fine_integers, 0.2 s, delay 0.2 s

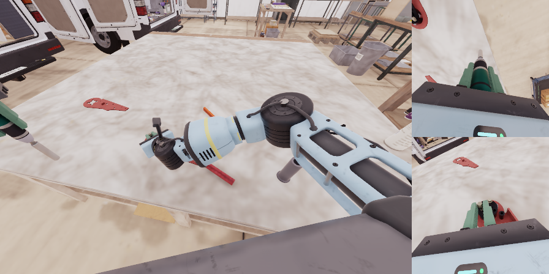R 614 143 71, 79 46 -40, 50 -87 0, 13. L 537 431 247, -1 0 -100, -53 85 0, 30. Base. Head -10 49. Camera 209 -13 493, 64 -11 -76, -17 -98 0
61355,14330,7085,-23371,-6314,-15239,1342,53733,43148,24654,8638,-30144,-28,3029,0,0,0,-1759,8571

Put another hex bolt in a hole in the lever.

61319,14362,5564,-23372,-6332,-15211,37,53718,43124,24767,8639,-30150,-28,0,1,0,0,-1752,8571
